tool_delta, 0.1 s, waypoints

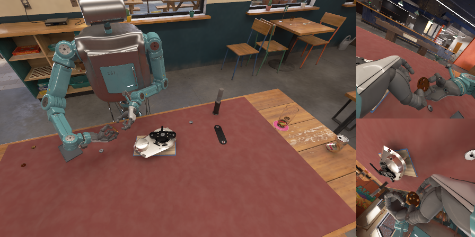R -352 710 622, 74 -34 58, 27 94 20, 22, tips 17 21 107, 17 72 108, 6 45 63. L -332 701 632, -73 38 -56, -61 0 79, 33, tips 15 -14 109, 16 -80 110, 6 -44 74. Base. Camera 850, 0 71 70, 100 -1 0

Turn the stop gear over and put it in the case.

R500500500500501500485t499506498i501494498m500500500 L500501502500500500499t500500500i500500500m500500500 B500501500
